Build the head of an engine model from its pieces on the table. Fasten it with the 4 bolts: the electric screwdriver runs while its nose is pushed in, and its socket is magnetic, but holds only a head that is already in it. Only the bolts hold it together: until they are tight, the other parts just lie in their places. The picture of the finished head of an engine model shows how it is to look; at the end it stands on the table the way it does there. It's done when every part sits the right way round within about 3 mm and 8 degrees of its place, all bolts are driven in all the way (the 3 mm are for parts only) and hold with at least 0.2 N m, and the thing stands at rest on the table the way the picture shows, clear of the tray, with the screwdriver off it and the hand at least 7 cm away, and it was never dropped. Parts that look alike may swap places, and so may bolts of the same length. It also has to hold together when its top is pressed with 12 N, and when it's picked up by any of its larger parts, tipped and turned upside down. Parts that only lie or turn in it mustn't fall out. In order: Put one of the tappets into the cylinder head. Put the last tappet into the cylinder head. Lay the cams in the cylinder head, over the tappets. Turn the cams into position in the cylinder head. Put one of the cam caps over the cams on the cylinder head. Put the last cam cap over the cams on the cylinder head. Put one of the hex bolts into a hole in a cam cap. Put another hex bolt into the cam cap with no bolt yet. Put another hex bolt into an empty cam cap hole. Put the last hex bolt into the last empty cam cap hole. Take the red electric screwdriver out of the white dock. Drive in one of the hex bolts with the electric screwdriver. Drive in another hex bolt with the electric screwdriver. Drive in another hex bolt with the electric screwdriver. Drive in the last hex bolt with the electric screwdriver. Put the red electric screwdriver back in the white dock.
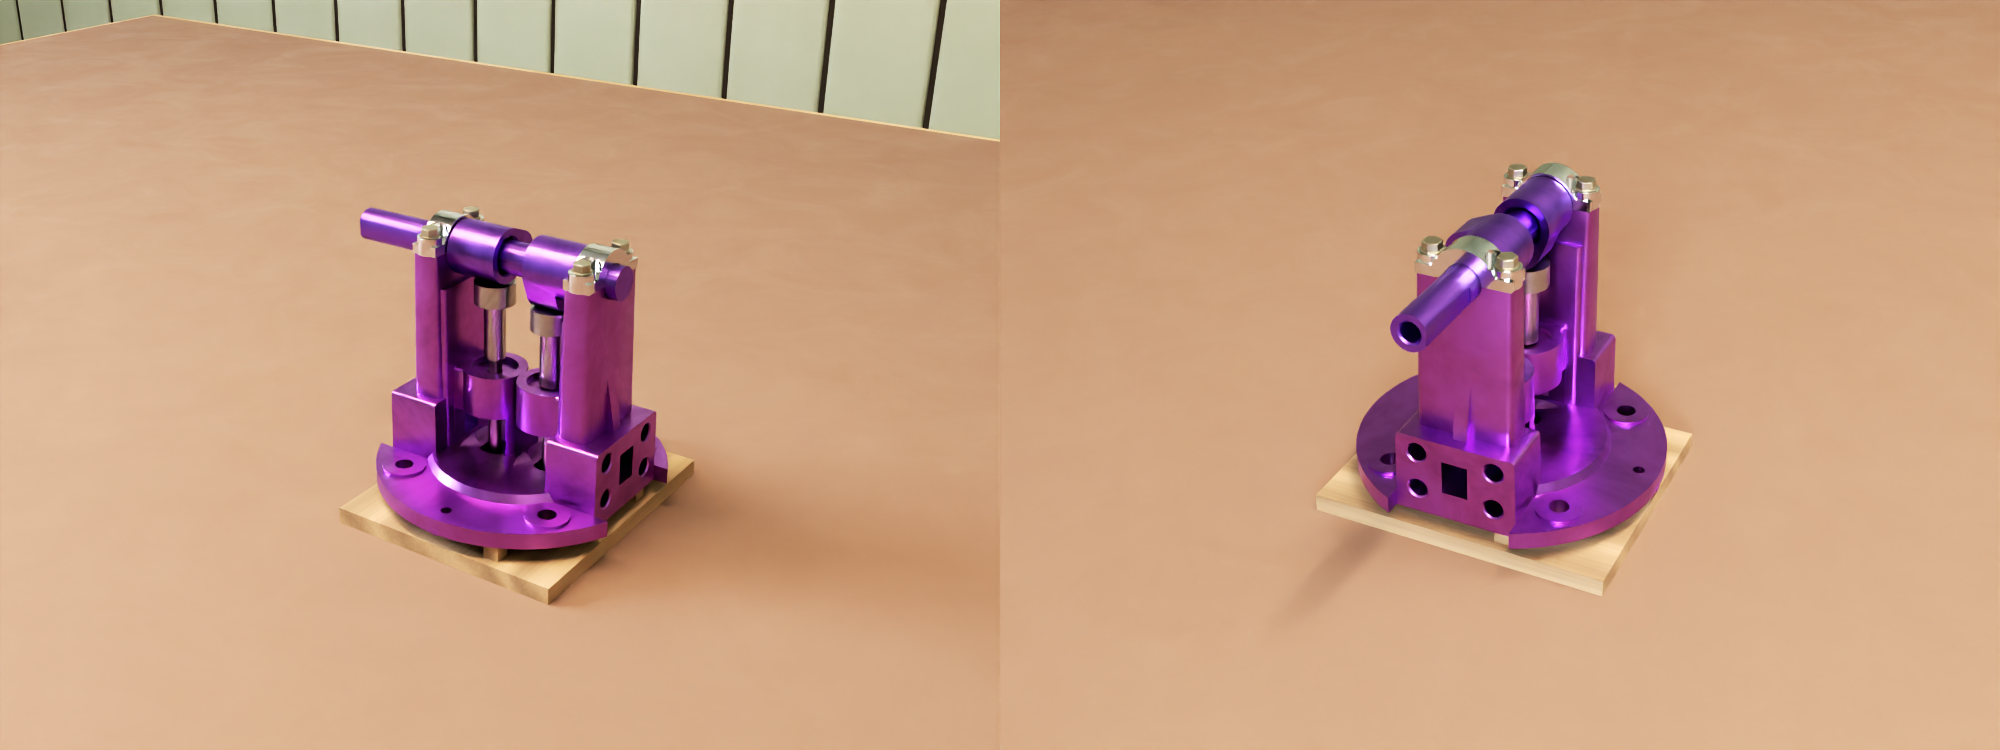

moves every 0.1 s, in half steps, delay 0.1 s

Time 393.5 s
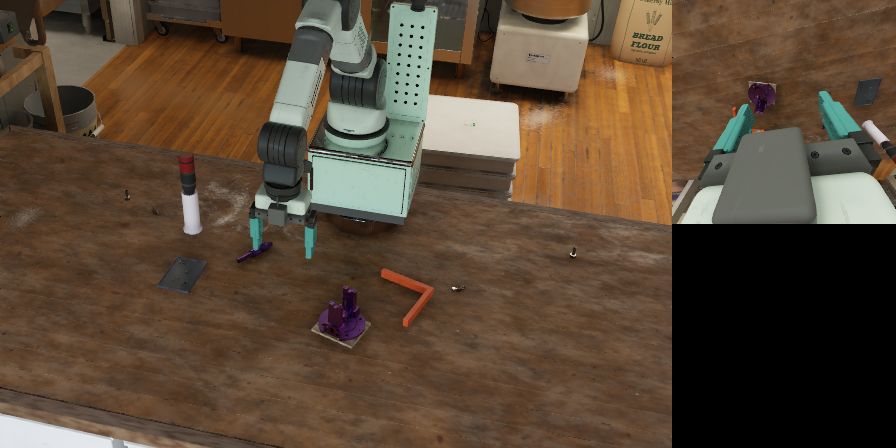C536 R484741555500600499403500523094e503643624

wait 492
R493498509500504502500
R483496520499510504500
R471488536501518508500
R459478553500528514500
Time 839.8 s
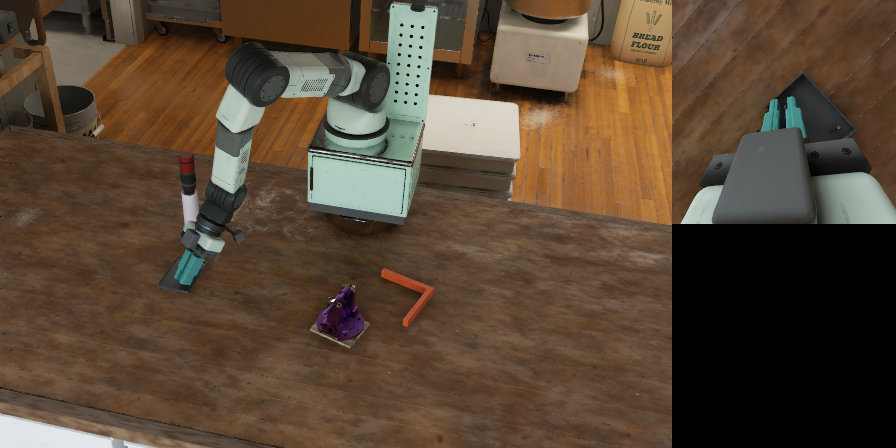C536 R422804604456581462434499575011e467679615

hold
hold
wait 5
R500500500500500500489
hold
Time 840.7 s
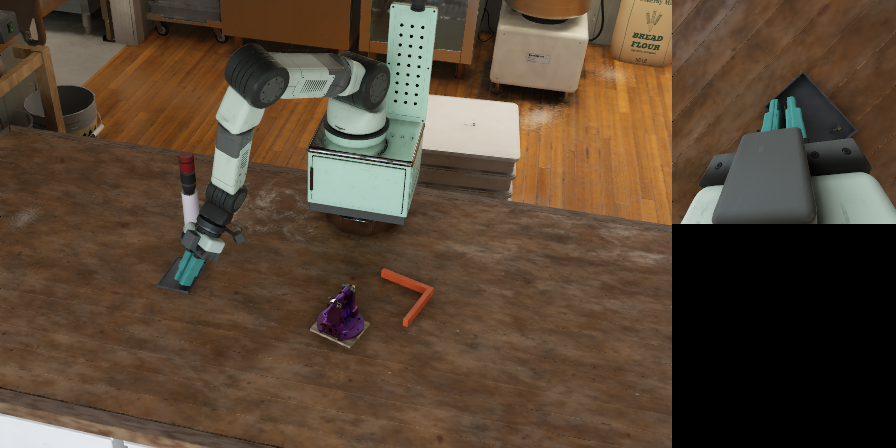C536 R422805604456581462434499575011e467679615

hold
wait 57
R500498500
R500486500
R504472501500502500500
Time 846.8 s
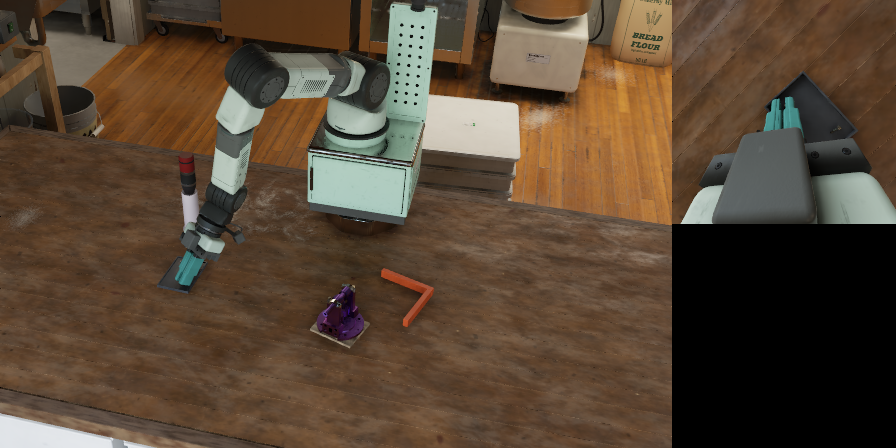C536 R422804604456581462433499575006e468678616

R519456496503508496500
R535446493507514491500
R560444486512524485500
R583448481515534480500
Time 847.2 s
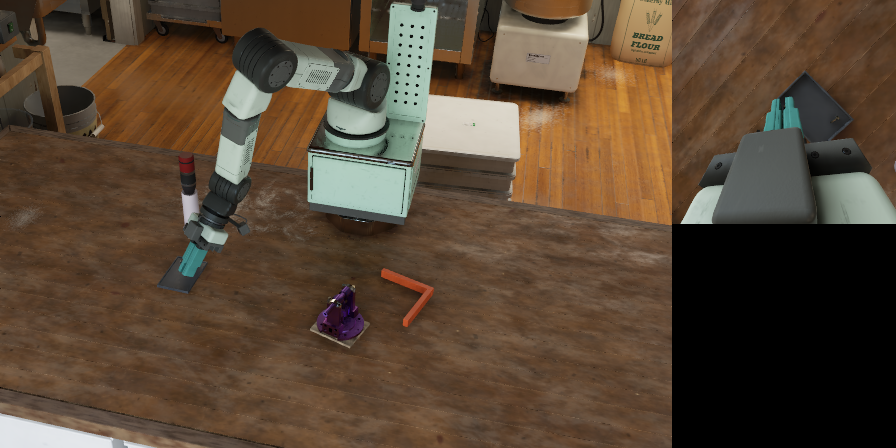C536 R427795603457584468439499580006e477665617

R598450477518540474500
R600456473516540468500
R605462468515540462500
R610470462514540457500
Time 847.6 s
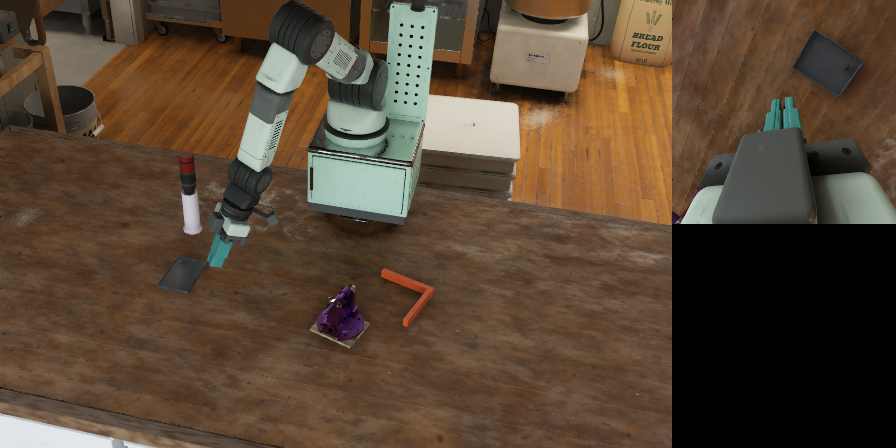C536 R447784598469594489464499593006e494652618

R614482463512540453500
R615492467509540449500
R615494467505538444500
R616492465504536442500
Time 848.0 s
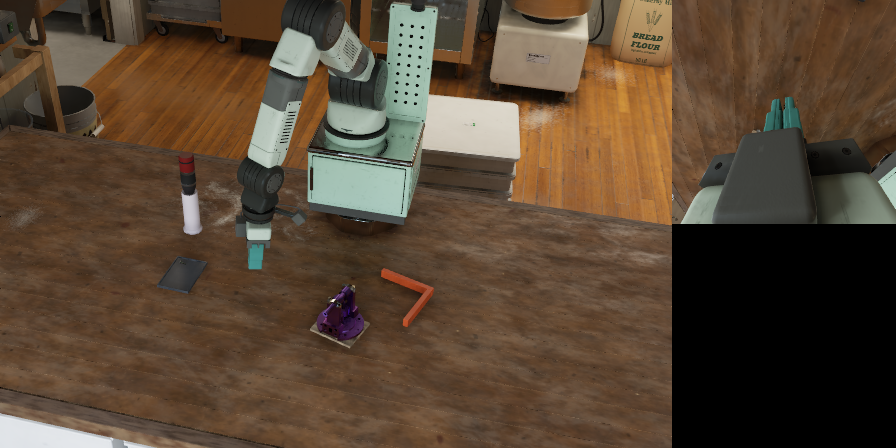C536 R471781591501600501492499600006e492650621

R613492467500532441500
R613488471496530439500
R608482474492528438500
R598478475490524442500
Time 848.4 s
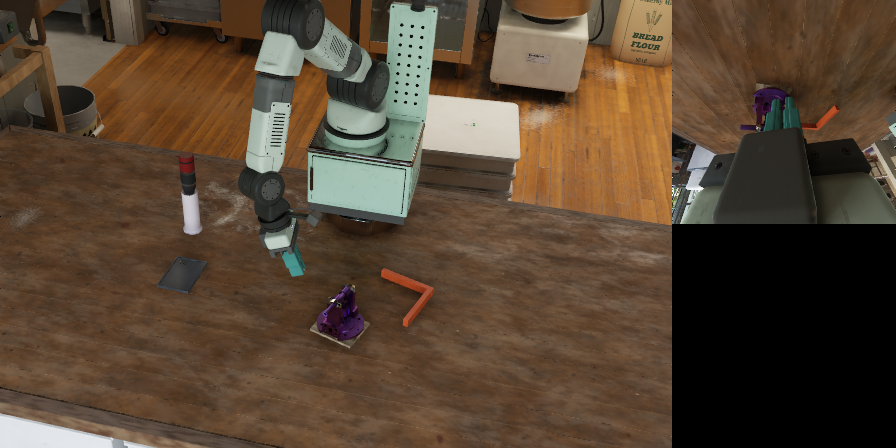C536 R493779585537593498512498599006e483653623

R584488479489520450500
R563504482491516460500
R538520489495510477500
R515530496497506490500
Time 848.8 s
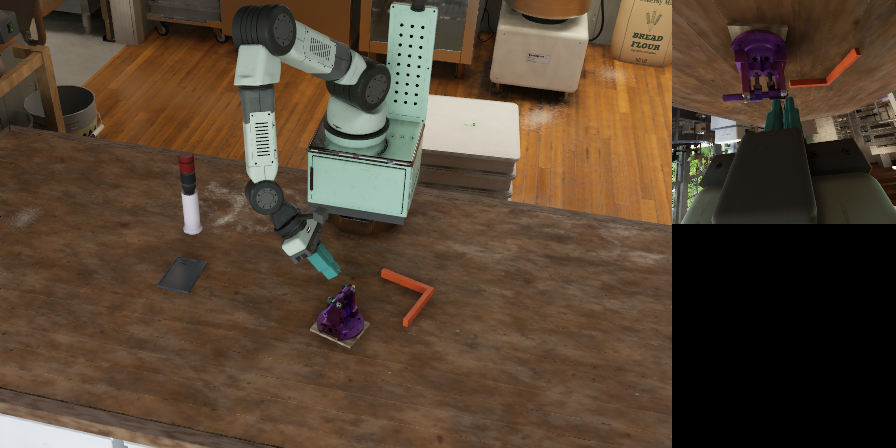C536 R510777581566574485525497597006e469661626

R504526501
R500514500
R500506500
hold
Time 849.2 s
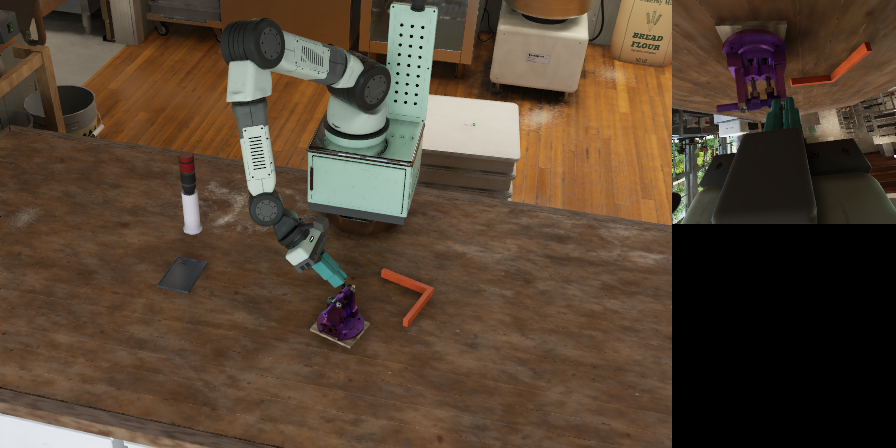C536 R513782580569571482528497596006e465667625

hold
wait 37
R500500502
hold
hold
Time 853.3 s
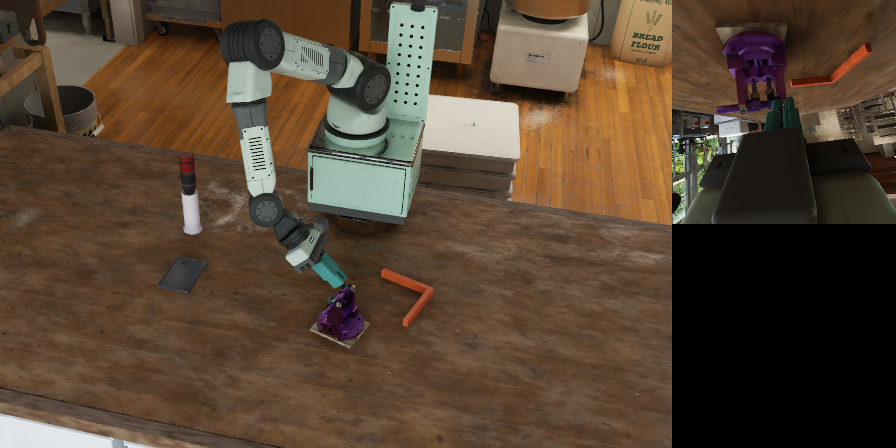C536 R513782581568571482528497596006e465667625

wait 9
R500502500
R500504500
R498504500
R498504500
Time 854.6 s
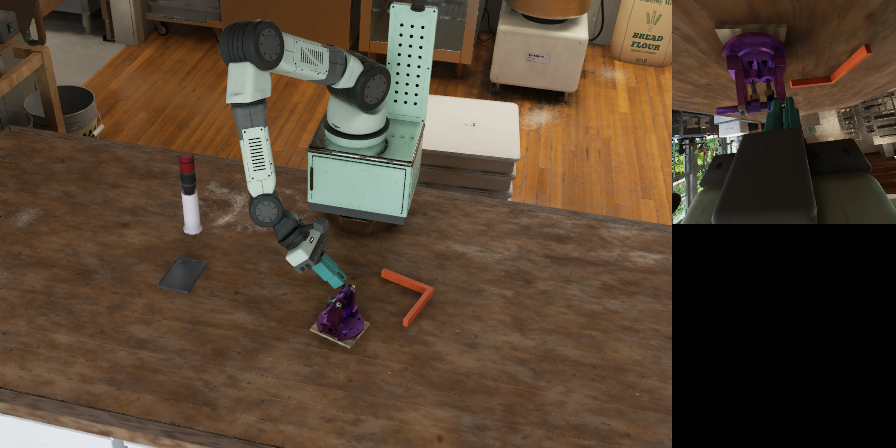C536 R512783581568571482528497596006e464667625

R500504500
R500504500
R500504500
R500504500
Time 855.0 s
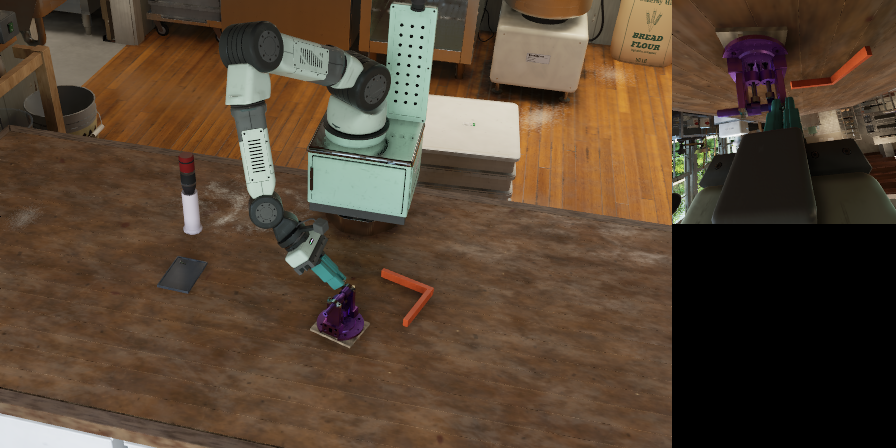C536 R512784581568571482528497596006e464668625

R500504500
R500504500
R500504500
hold
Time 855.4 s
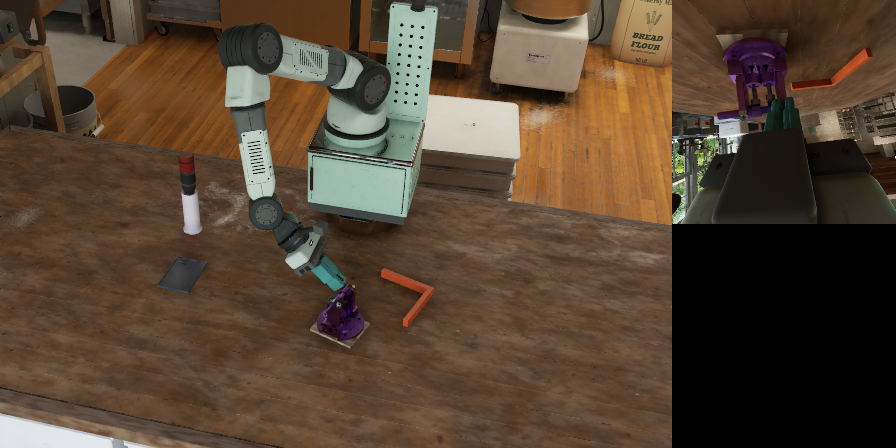C536 R512784581569571482528497596006e464669625

hold
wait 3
Re511496491
R500502500500500500514
R500502500500500500505
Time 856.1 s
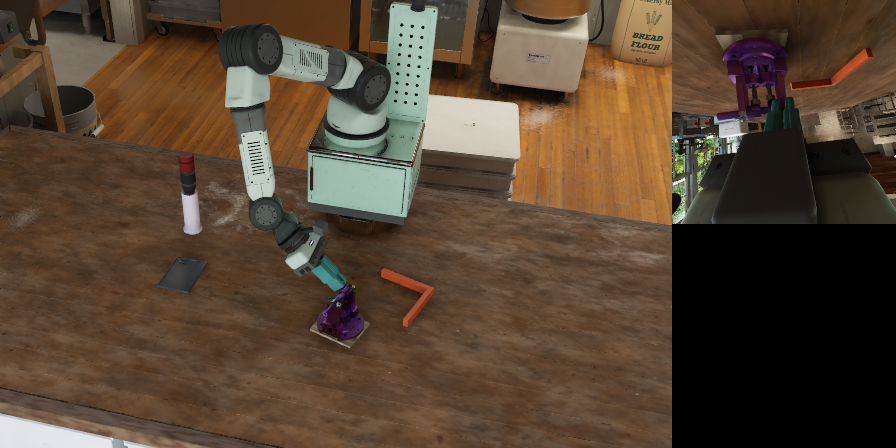C536 R512784581569570482528497596006e465669624

hold
R500500500
hold
hold
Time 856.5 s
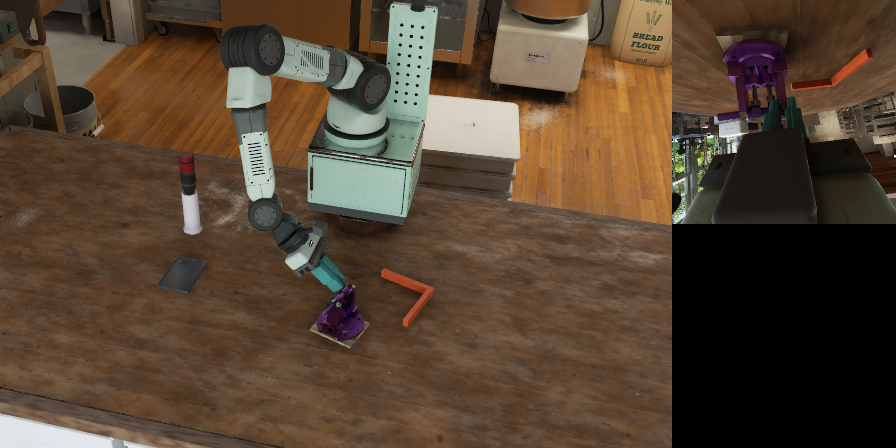C536 R512785581569570482528497596011e465669624

hold
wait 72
R498494500
R496482501
R487472504
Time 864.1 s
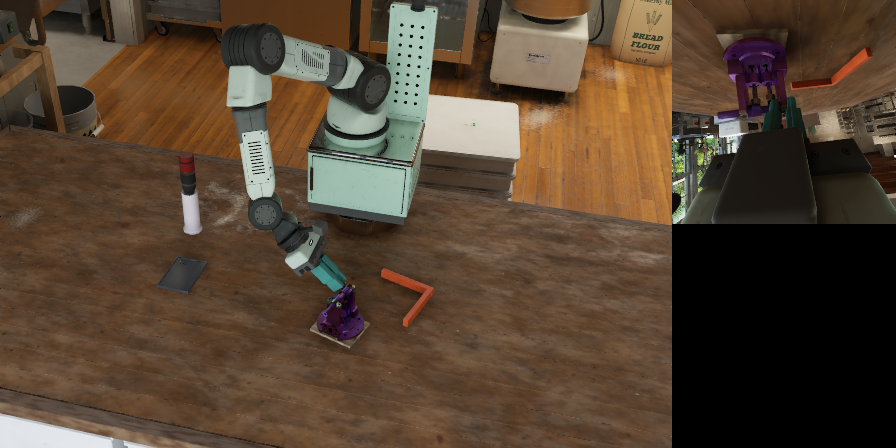C536 R512783581569570482528497596011e466667624

R473468506
R448478513
R420498522500502500500
R401512531
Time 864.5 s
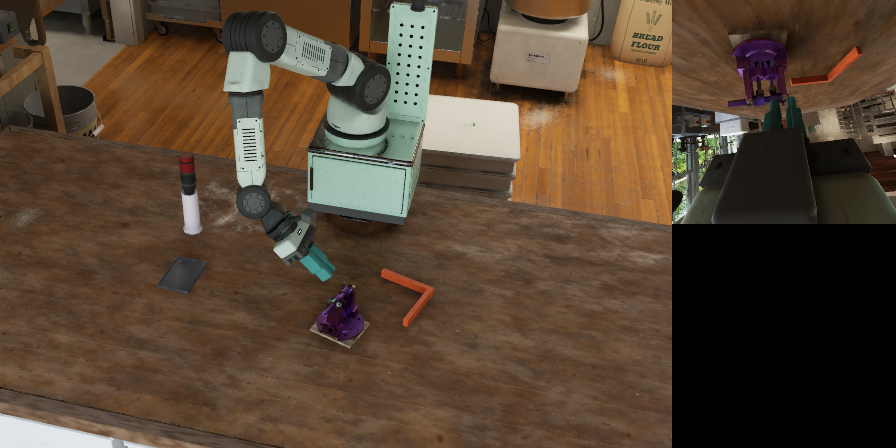C536 R501779584568571482528497596011e464663629

R396518539500502500500
R393518544498502502504
R401514543
R403510546500502500500
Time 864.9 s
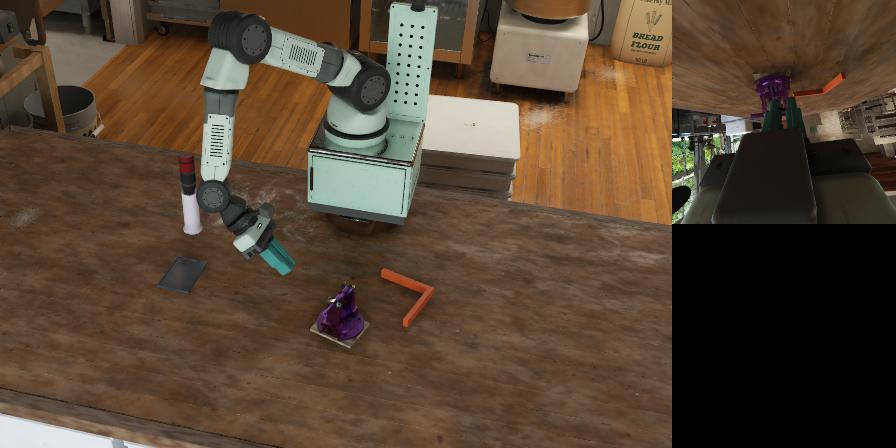C536 R479782592568571480530498595015e456667636

R404508552500502500500
R406506556500502502500
R404508556500502502500
R404512552500502500500
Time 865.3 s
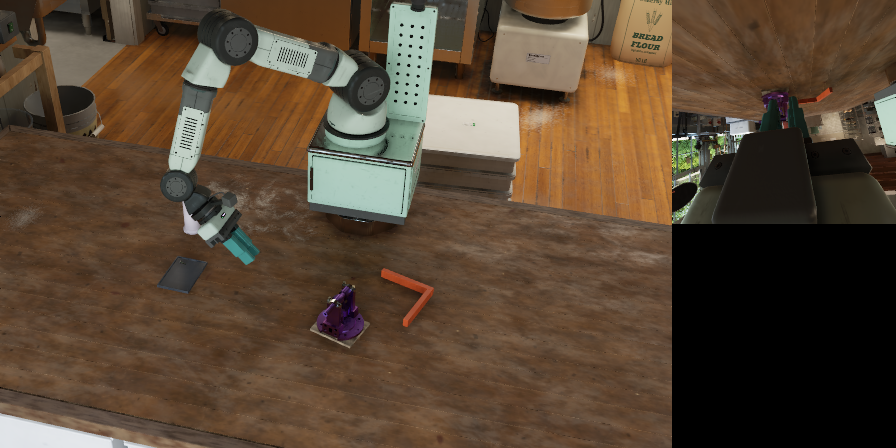C536 R458783604567571479531499595015e449671643

R405518550500502500500
R405522548
R407526546498502502500
R411528545498502502500
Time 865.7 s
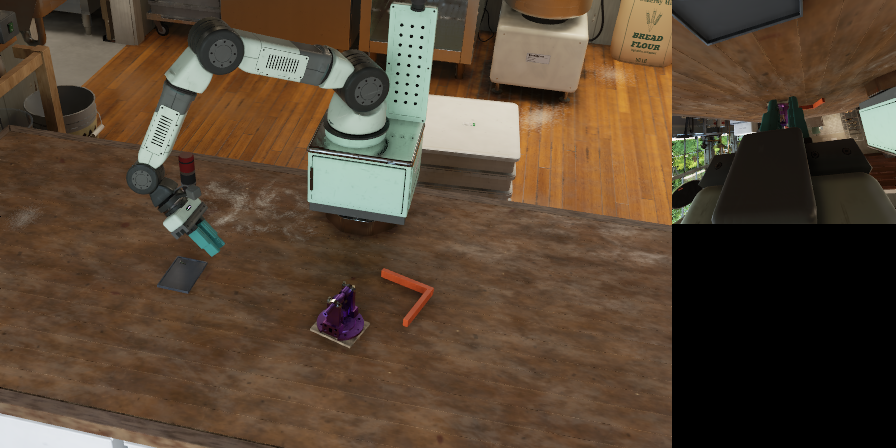C536 R438788614567571478532500595015e441680649

R413530547
R424536540500502500500
R444542529
R465544518
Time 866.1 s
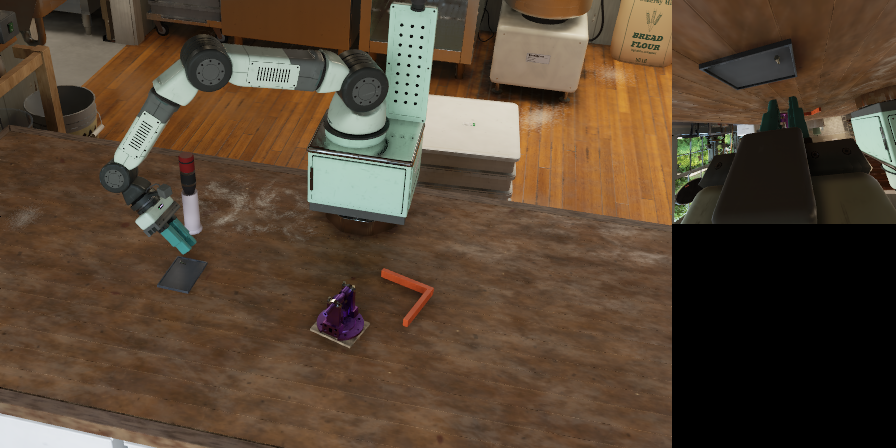C536 R422795622567571476534500594015e435694654

R485538506
R498528502
R500518500
hold
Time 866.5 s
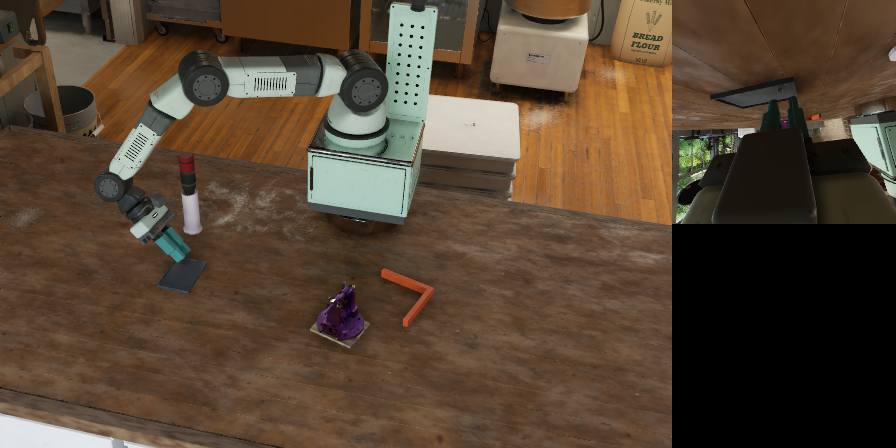C536 R420802623566571476534500594015e434700654

hold
hold
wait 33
R500502500500502500497
R500506500
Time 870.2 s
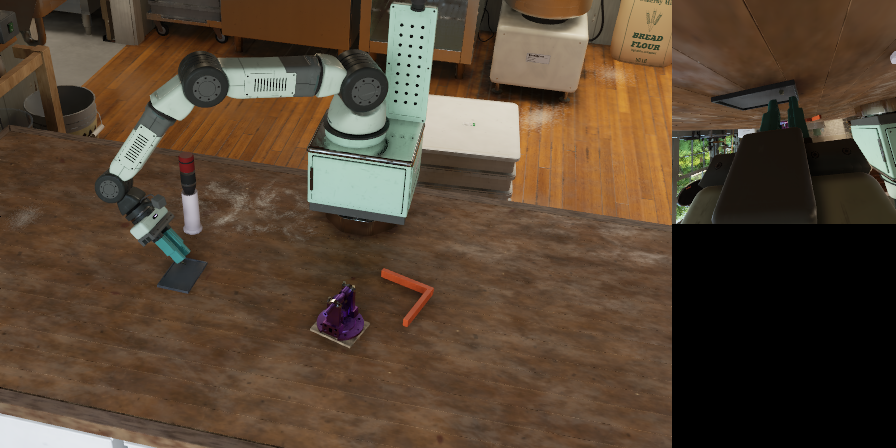C536 R420802623566571476534500594015e434700654

R500510500500500500507
R498508500
R498506500
hold
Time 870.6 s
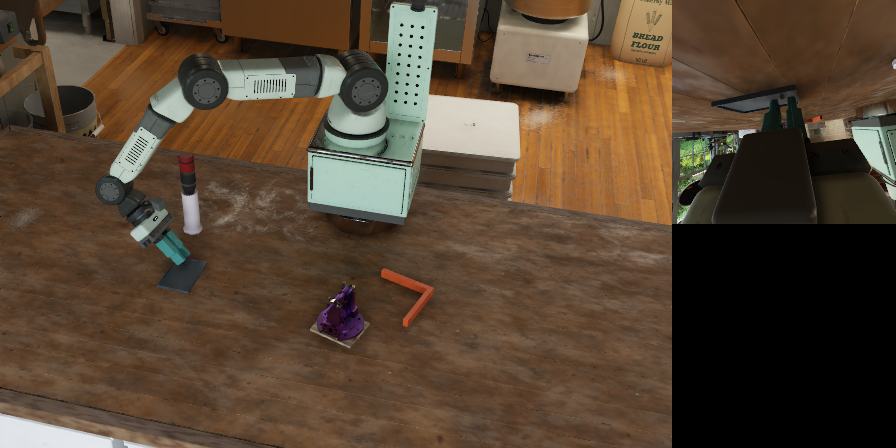C536 R420804623566571476534500594012e434702654

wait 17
R500502500
R500506500
hold
hold
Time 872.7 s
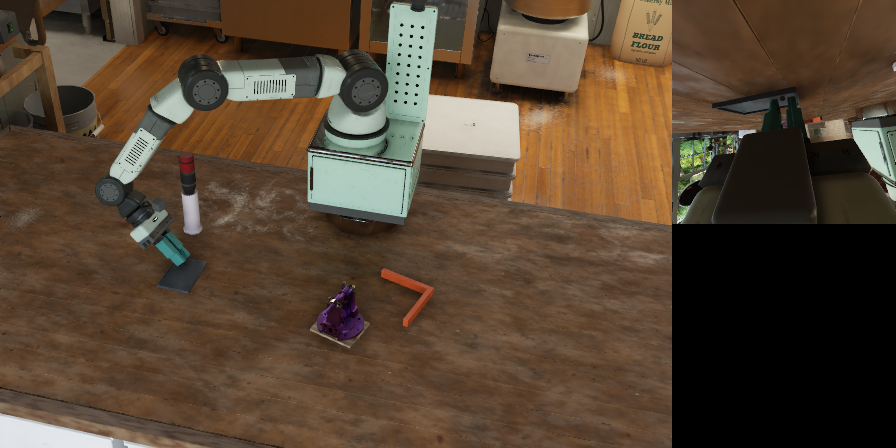C536 R420804623566571476534500594012e434703654

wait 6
R500500500500500500488
hold
hold
hold
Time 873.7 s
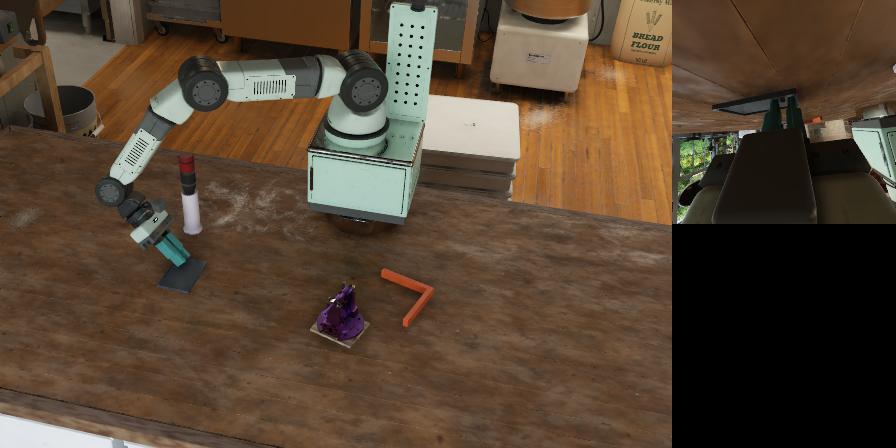C536 R420804623566571476534500594006e434703654

hold
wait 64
R500496500
R500484500
R504468499502500500500
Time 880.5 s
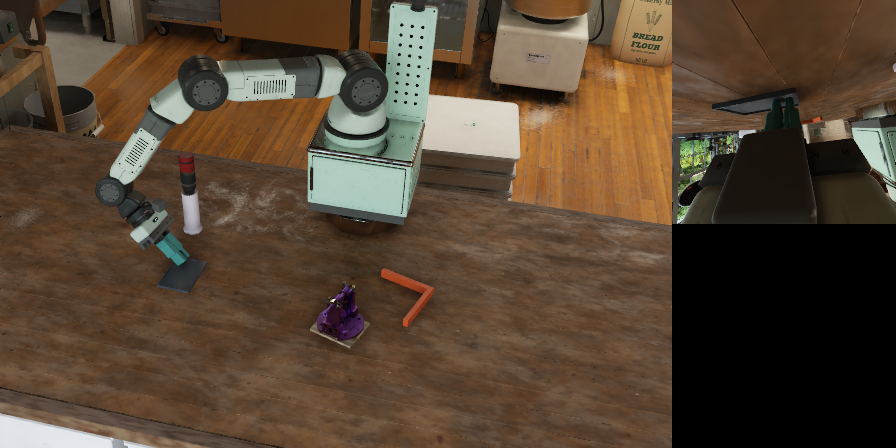C536 R420803623566571476534500594006e434702654

R513450492508498503500
R528438484517494508500
R550434472527488512500
R566438462532486514500
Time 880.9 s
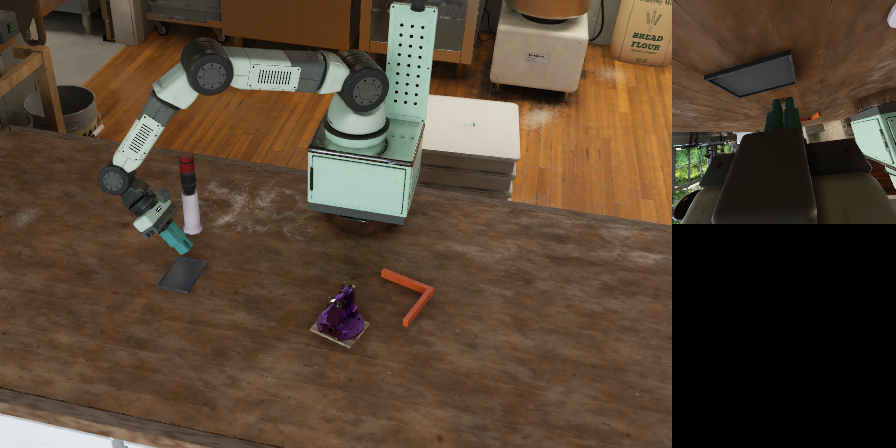C536 R426791620563577487530491595006e440686647

R571440455536486515500
R573442451536488517500
R573450455534488521500
R577456450531488524500
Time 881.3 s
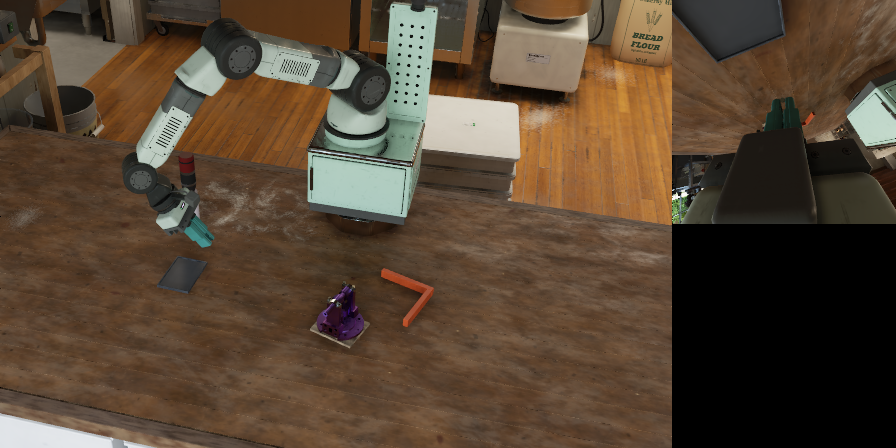C536 R441779610552584512525471593006e458670630

R580464446529488528500
R580472446526488532500
R584478443524488535500
R584486443519488537500
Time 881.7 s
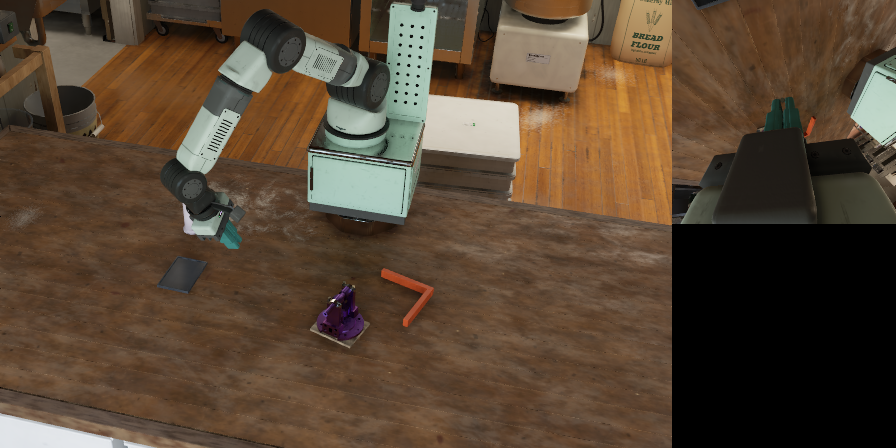C536 R458773599530590533525459588006e482661617

R584492443515488540500
R584496445513488542500
R582496444509490542500
R586498443503490541500
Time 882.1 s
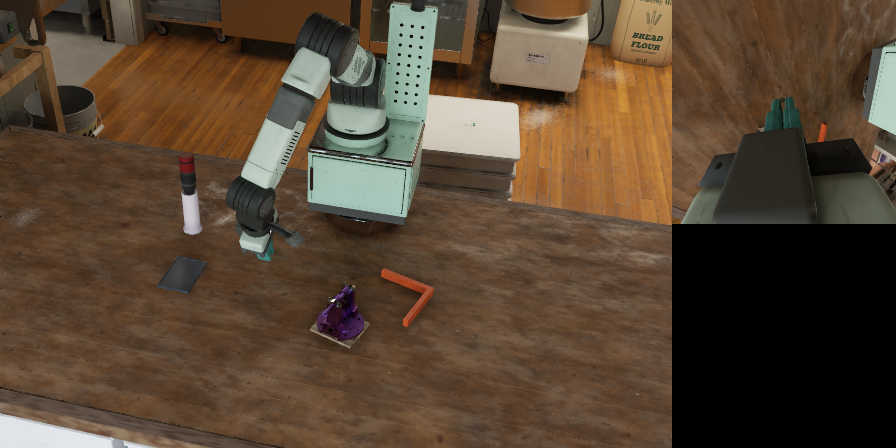C536 R477771587499591542530460586006e509659608

R586500445499488540500e615508485
R586504445493488539500
R588504445487488539500
R588504445481488538500
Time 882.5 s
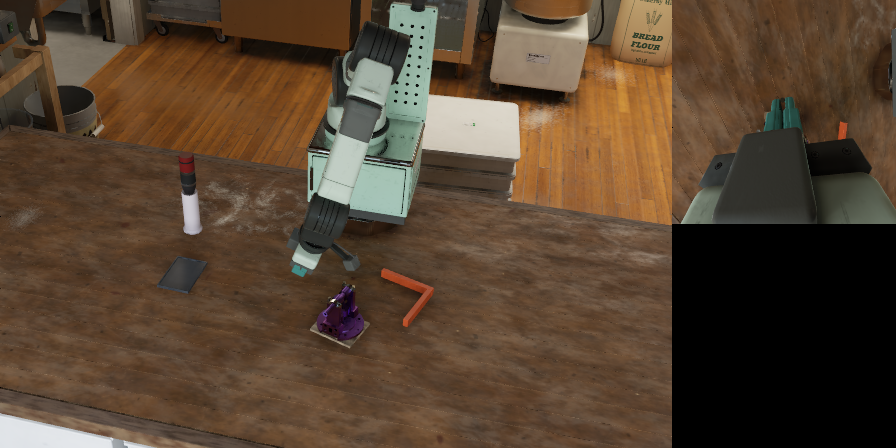C536 R493772577473588538533471590006e527661607

R584506447477488535500
R577512450478490531500
R564520458480490526500
R542530471487492518500
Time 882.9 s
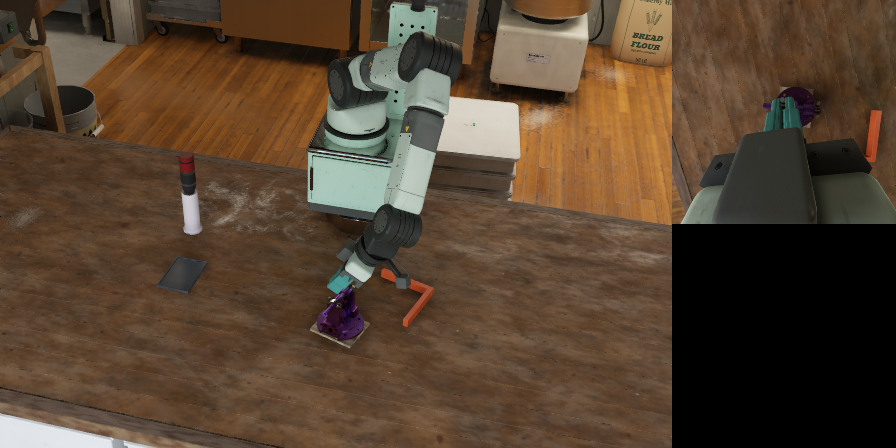C536 R511774565448583520529495596006e556668610

R522536485
R504532497498500502500
R500522500
R500510502
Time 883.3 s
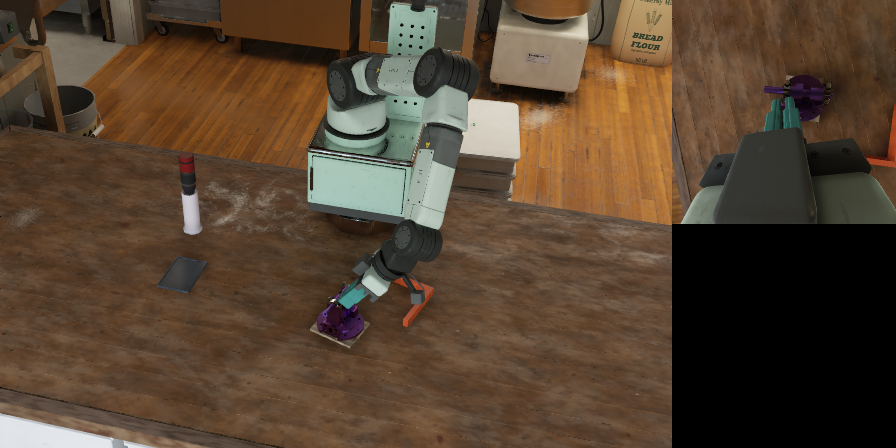C536 R514780563444581517528499596006e560674609

hold
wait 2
R498500500
hold
hold
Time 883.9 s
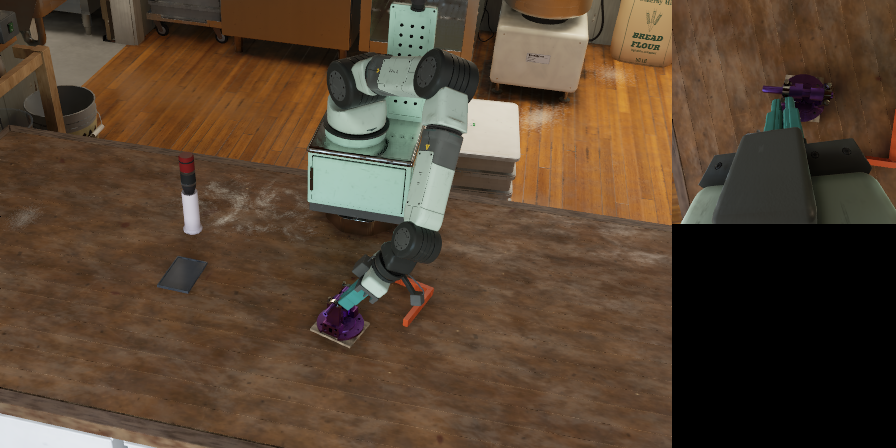C536 R514781563444581517528499596006e560674609

hold
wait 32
R499502504
R497506508
hold
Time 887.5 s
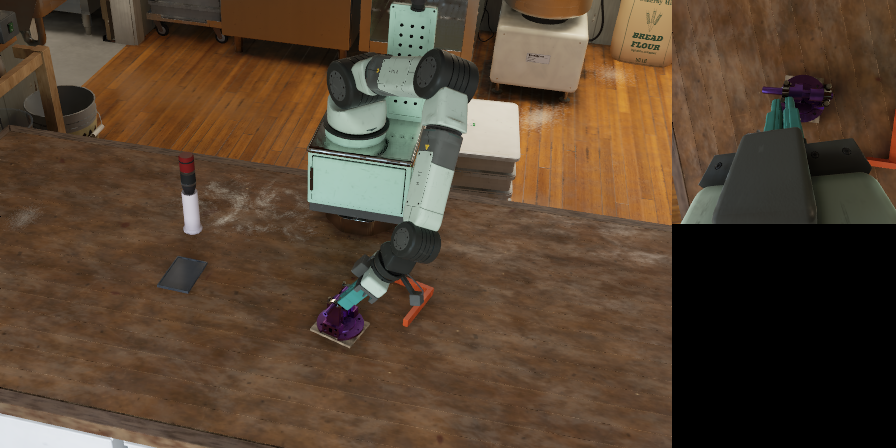C536 R514781564444581517528499596006e560674609

hold
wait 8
R500502500
R500504500
R500504500
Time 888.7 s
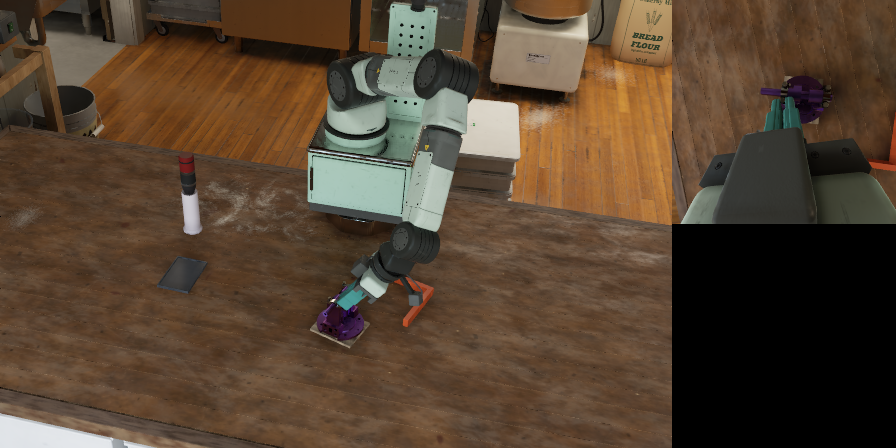C536 R514782564444581517528499596006e560675608

R500504500
R500504500
R500504500
R500504500
